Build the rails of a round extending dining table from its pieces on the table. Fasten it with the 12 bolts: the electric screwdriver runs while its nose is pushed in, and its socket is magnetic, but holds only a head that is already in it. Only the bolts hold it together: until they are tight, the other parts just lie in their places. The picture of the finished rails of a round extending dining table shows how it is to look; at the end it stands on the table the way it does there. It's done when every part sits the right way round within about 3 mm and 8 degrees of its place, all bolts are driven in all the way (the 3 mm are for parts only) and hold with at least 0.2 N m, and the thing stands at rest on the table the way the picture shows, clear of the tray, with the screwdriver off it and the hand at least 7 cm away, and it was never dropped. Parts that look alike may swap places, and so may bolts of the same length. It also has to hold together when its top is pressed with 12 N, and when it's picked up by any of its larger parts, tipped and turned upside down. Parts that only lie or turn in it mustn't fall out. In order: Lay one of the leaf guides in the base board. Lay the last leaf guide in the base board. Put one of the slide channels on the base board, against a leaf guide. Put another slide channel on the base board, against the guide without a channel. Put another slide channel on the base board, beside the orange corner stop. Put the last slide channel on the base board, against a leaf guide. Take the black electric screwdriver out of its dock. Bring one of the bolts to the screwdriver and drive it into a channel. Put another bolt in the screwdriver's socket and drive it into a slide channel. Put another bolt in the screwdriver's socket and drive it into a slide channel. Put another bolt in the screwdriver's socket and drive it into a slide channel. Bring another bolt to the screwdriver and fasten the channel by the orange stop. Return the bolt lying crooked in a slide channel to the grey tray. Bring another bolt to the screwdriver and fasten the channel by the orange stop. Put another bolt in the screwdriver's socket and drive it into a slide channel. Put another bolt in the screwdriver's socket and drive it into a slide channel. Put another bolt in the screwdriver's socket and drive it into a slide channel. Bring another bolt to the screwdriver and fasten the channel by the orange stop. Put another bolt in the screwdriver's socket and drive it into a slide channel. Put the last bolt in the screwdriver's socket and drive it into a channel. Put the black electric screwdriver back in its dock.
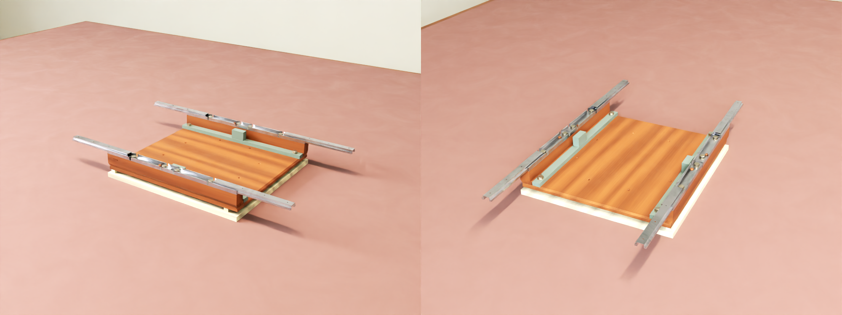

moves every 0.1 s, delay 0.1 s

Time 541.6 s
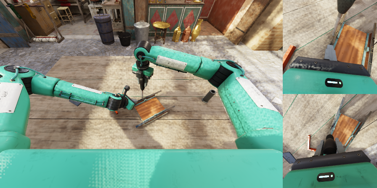C552 R496616359500600500586500449037e583573331 L485651351552570550570500428000e375569320 E500552

hold
hold
hold
hold
hold
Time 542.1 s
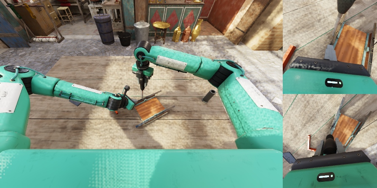C552 R496616359500600500586500449037e583573331 L485651351552570550570500428000e375569320 E500552

hold
hold
hold
hold
hold
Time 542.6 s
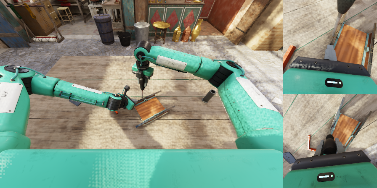C552 R496616359500600500586500449037e583573331 L485651351552570550570500428000e375569320 E500552

hold
hold
hold
hold
hold
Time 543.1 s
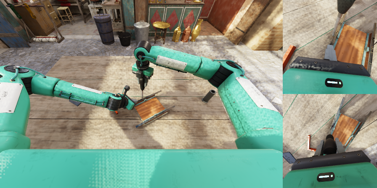C552 R496616359500600500586500449037e583573331 L485651351552570550570500428000e375569320 E500552

hold
hold
hold
hold
hold
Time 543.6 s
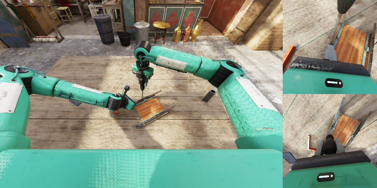C552 R496616359500600500586500449037e583573331 L485651351552570550570500428000e375569320 E500552

hold
hold
hold
hold
hold
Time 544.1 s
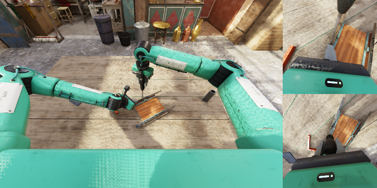C552 R496616359500600500586500449037e583573331 L485651351552570550570500428000e375569320 E500552

hold
hold
hold
hold
hold
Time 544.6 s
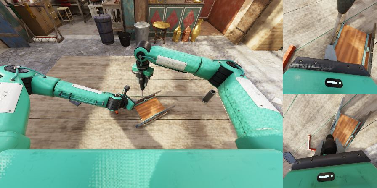C552 R496616359500600500586500449037e583573331 L485651351552570550570500428000e375569320 E500552

hold
hold
hold
hold
hold
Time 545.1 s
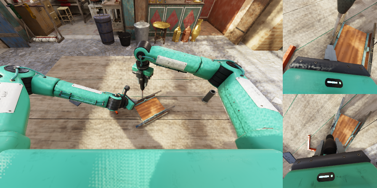C552 R496616359500600500586500449037e583573331 L485651351552570550570500428000e375569320 E500552

hold
hold
hold
hold
hold
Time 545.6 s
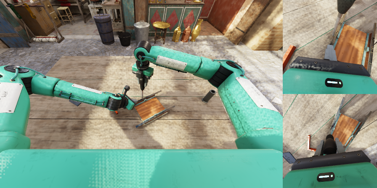C552 R496616359500600500586500449037e583573331 L485651351552570550570500428000e375569320 E500552

hold
hold
hold
hold
hold
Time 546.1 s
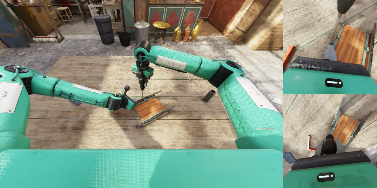C552 R496616359500600500586500449037e583573331 L485651351552570550570500428000e375569320 E500552

hold
hold
hold
hold
hold
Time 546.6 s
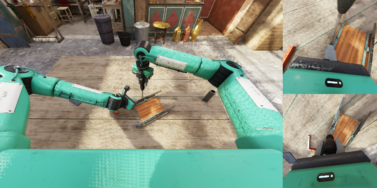C552 R496616359500600500586500449037e583573331 L485651351552570550570500428000e375569320 E500552

hold
hold
hold
hold
hold
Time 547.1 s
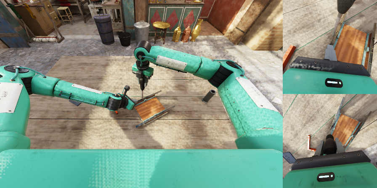C552 R496616359500600500586500449037e583573331 L485651351552570550570500428000e375569320 E500552

hold
hold
hold
hold
hold
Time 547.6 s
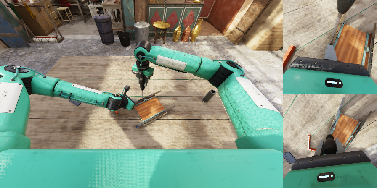C552 R496616359500600500586500449037e583573331 L485651351552570550570500428000e375569320 E500552

hold
hold
hold
hold
hold
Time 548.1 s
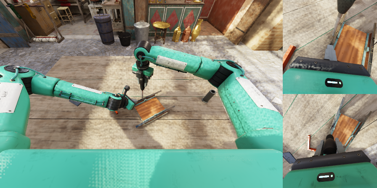C552 R496616359500600500586500449037e583573331 L485651351552570550570500428000e375569320 E500552

hold
hold
hold
hold
hold
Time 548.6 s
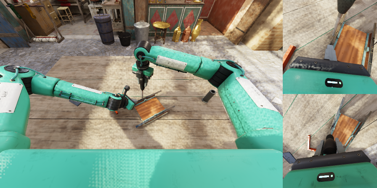C552 R496616359500600500586500449037e583573331 L485651351552570550570500428000e375569320 E500552

hold
hold
hold
hold
hold
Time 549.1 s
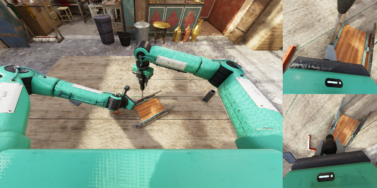C552 R496616359500600500586500449037e583573331 L485651351552570550570500428000e375569320 E500552

hold
hold
hold
hold
hold
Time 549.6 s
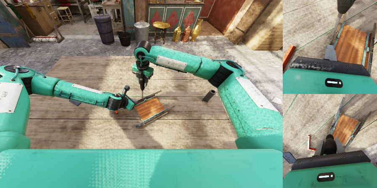C552 R496616359500600500586500449037e583573331 L485651351552570550570500428000e375569320 E500552

hold
R500499500
R499499501
R498499502
R497498502
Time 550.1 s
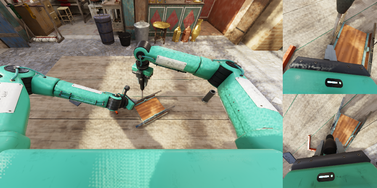C552 R495616360500600499586499449037e583573331 L485651351552570550570500428000e375569320 E500552

hold
hold
hold
hold
hold
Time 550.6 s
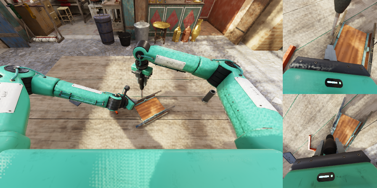C552 R494616360500600499586499449037e582573331 L485651351552570550570500428000e375569320 E500552

hold
hold
hold
hold
hold
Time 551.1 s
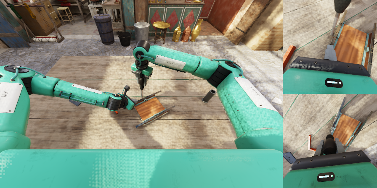C552 R495616360500600499586499449037e582573331 L485651351552570550570500428000e375569320 E500552

hold
hold
hold
hold
hold
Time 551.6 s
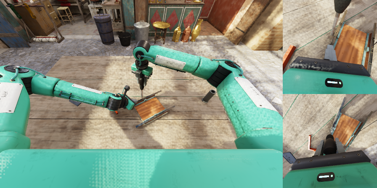C552 R495616360500600499586499449037e582573331 L485651351552570550570500428000e375569320 E500552

hold
hold
hold
hold
hold
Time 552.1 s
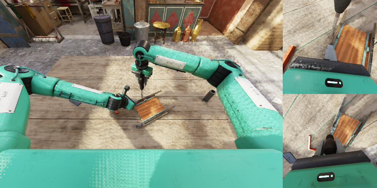C552 R495616360500600499586499449037e582573331 L485651351552570550570500428000e375569320 E500552

hold
hold
hold
hold
hold
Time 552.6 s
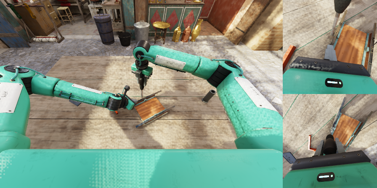C552 R495616360500600499586499449037e582573331 L485651351552570550570500428000e375569320 E500552

hold
hold
hold
hold
hold
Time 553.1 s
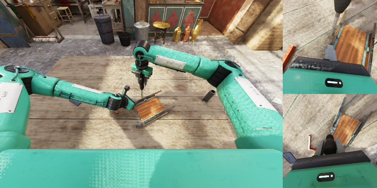C552 R494616360500600499586499449037e582573331 L485651351552570550570500428000e375569320 E500552

hold
hold
hold
hold
hold
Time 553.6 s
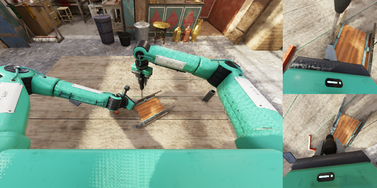C552 R494616360500600499586499449037e582573331 L485651351552570550570500428000e375569320 E500552

hold
hold
hold
hold
hold
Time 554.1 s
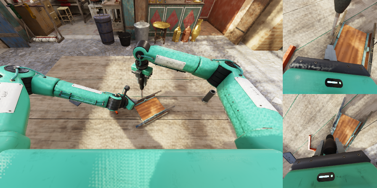C552 R495616360500600499586499449037e582573331 L485651351552570550570500428000e375569320 E500552

hold
hold
hold
hold
hold
